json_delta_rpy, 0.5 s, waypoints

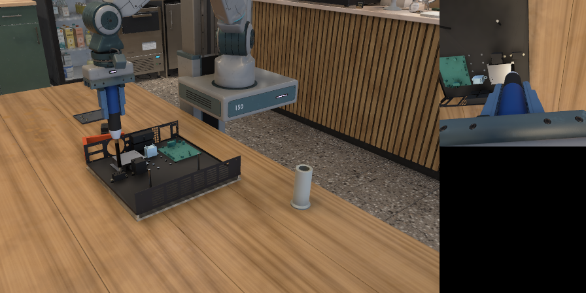R 241 -530 953, 0 -1 -100, 4 -100 1, 32. Base. Camera 1146 -868 1304, -72 54 -43, 59 81 0

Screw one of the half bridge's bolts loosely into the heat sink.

{"arm": {"position": {"x": 0.5, "y": 0.1, "z": -2.2}, "rotation": {"roll": -0.1, "pitch": -0.1, "yaw": -0.1}, "grip": 0.00}, "base": {"forward": 0.0, "left": -0.1, "turn_left": 0.0}}
